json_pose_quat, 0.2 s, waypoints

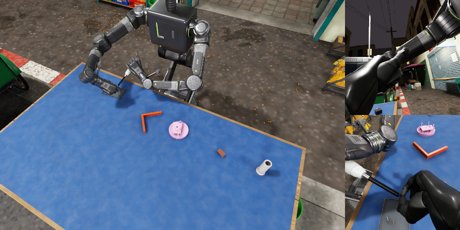R 470 -181 87, -60 -10 -80, 10 97 -20, 0, tips 17 39 106, 19 51 108, 6 45 63, -11 43 56, -22 42 51. L 266 -176 159, -58 -77 -28, -17 45 -88, 0, tips 67 -95 80, 22 -48 87, 5 -40 80, -11 -37 75, -29 -48 76. Base. Camera 1132 586 1065, -52 -28 -81, -46 89 -1
{"right": {"position": [0.470, -0.181, 0.087], "rotation": [0.309, -0.080, -0.944, 0.078], "gripper": 0.000, "thumb": [0.017, 0.039, 0.106], "index": [0.019, 0.051, 0.108], "middle": [0.006, 0.045, 0.063], "ring": [-0.011, 0.043, 0.056], "little": [-0.022, 0.042, 0.051]}, "left": {"position": [0.266, -0.176, 0.159], "rotation": [0.302, -0.092, -0.795, 0.518], "gripper": 0.000, "thumb": [0.067, -0.095, 0.080], "index": [0.022, -0.048, 0.087], "middle": [0.005, -0.040, 0.080], "ring": [-0.011, -0.037, 0.075], "little": [-0.029, -0.048, 0.076]}, "base": [0.000, 0.000, 0.000]}

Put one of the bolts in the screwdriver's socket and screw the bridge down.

{"right": {"thumb": [0.017, 0.045, 0.103], "index": [0.020, 0.046, 0.104], "little": [-0.021, 0.042, 0.051]}, "left": {"position": [0.266, -0.175, 0.159], "rotation": [0.300, -0.093, -0.797, 0.516], "thumb": [0.065, -0.096, 0.080], "index": [0.022, -0.046, 0.082], "middle": [0.005, -0.040, 0.076], "ring": [-0.012, -0.037, 0.072], "little": [-0.029, -0.048, 0.074]}}
